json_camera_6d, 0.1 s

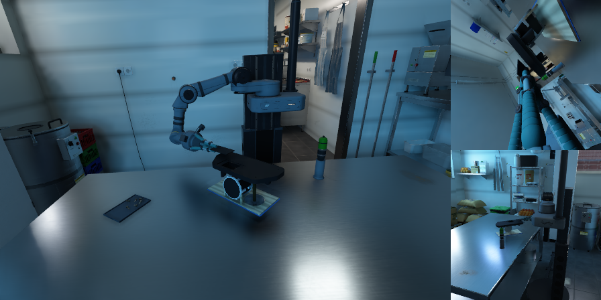R -48 -7 989, 72 23 -65, 5 92 38, 8. Base. Camera 512, -5 -93 -37
{"arm": {"position": [-0.048, -0.007, 0.989], "rotation": [-0.690, 0.307, -0.656, 0.049, 0.923, 0.381], "gripper": 0.008}, "base": [0.000, 0.000, 0.000]}

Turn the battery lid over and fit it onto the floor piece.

{"arm": {"position": [-0.048, -0.027, 0.982], "rotation": [-0.687, 0.308, -0.658, 0.051, 0.924, 0.379], "gripper": 0.000}, "base": [0.000, 0.000, 0.000]}
